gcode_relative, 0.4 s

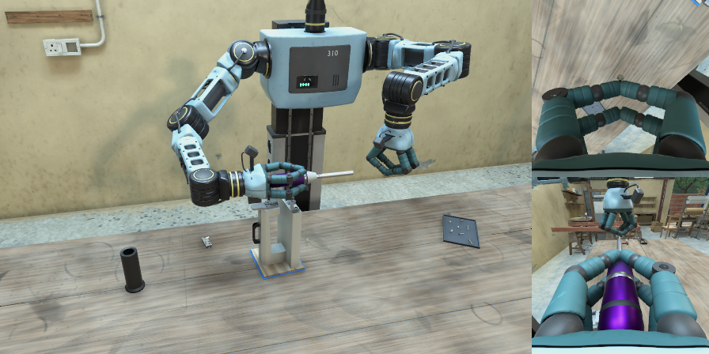R 523 -182 270, 2 100 1, 100 -2 0, 0, tips 19 -6 130, 19 6 131, -19 12 131, -19 -13 131. L 521 52 249, 0 1 -100, -83 -55 0, 0, tips 19 4 108, 19 -5 108, -19 -6 109, -19 6 109. Base. Camera 1327 -441 709, -87 19 -46, 22 98 0

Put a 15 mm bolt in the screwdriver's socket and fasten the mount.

T2 G91 G1 X-0.3 Y-25.1 Z10.6 A-0.1 B-0.3 C-15.8 S0.0
